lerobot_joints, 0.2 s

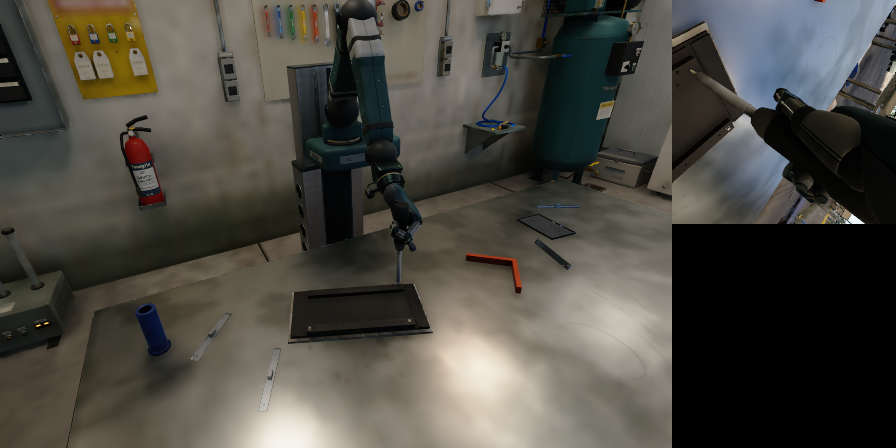R joints 12 34 119 -26 -89, 631 -159 177, 49 -72 -49, 65 67 -35, 0, tips 67 96 77, 21 32 72, 5 33 71. Torso joints 645. Base. Camera 1212 -543 600, -81 35 -47, 42 91 -5
{"j1.pos": 12.3, "j2.pos": 33.7, "j3.pos": 119.4, "j4.pos": -26.5, "j5.pos": -88.9, "grip.pos": 0, "thumb_x.pos": 66.9, "thumb_y.pos": 95.6, "thumb_z.pos": 77.4, "index_x.pos": 21.3, "index_y.pos": 32.4, "index_z.pos": 72.4, "middle_x.pos": 4.8, "middle_y.pos": 33.3, "middle_z.pos": 70.8, "t1.pos": 645.4, "forward.pos": 0.0, "left.pos": 0.0, "turn_left.pos": 0.0}

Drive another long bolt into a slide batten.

{"j1.pos": 12.3, "j2.pos": 33.8, "j3.pos": 119.4, "j4.pos": -26.4, "j5.pos": -88.7, "grip.pos": 0, "thumb_x.pos": 64.1, "thumb_y.pos": 95.9, "thumb_z.pos": 79.4, "index_x.pos": 22.2, "index_y.pos": 34.2, "index_z.pos": 63.2, "middle_x.pos": 4.9, "middle_y.pos": 36.7, "middle_z.pos": 60.4, "t1.pos": 645.5, "forward.pos": 0.0, "left.pos": 0.0, "turn_left.pos": 0.0}
